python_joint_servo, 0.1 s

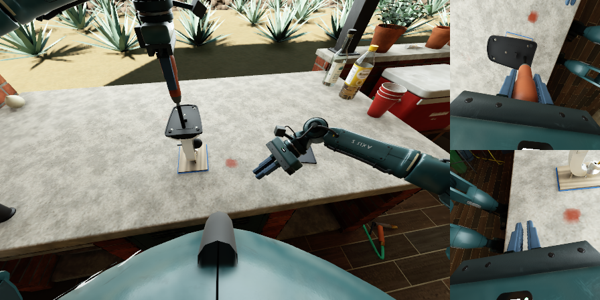R joints 57 49 -74 92 -61 66 -81, 423 -119 85, -23 74 -64, 96 29 -1, 10. L joints 112 23 -93 73 -72 101 -33, 523 115 344, 0 -2 -100, -99 -11 0, 34. Torso joints 365. Base. Camera 109 -2 533, 68 -2 -73, -3 -100 0
right.servo_j([1.001, 0.861, -1.284, 1.599, -1.057, 1.160, -1.407])
right.gripper.move(0.010)
left.servo_j([1.947, 0.404, -1.617, 1.266, -1.263, 1.755, -0.578])
left.gripper.move(0.034)
torso.move(0.365)
base.move(0.000, 0.000, 0.000)

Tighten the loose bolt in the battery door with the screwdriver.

right.servo_j([1.002, 0.860, -1.284, 1.598, -1.057, 1.161, -1.407])
left.servo_j([1.941, 0.407, -1.619, 1.273, -1.265, 1.748, -0.576])
left.gripper.move(0.000)
